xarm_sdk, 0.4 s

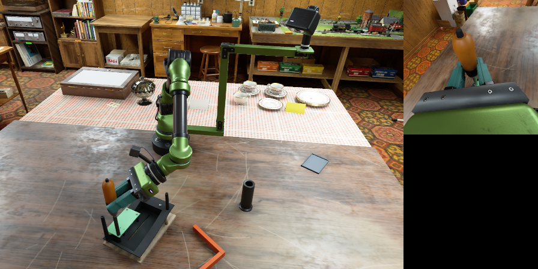R 532 -48 948, 44 -77 -45, -87 -50 0, 30. Camera 1036 231 1515, -83 -7 -55, -10 99 2
arm.set_servo_cartesian([532.1, -48.2, 948.2, -179.8, -63.2, -60.5])
arm.set_gripper_position(272)

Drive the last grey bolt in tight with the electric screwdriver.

arm.set_servo_cartesian([532.7, -49.1, 944.0, -179.7, -62.9, -60.9])
arm.set_gripper_position(1)
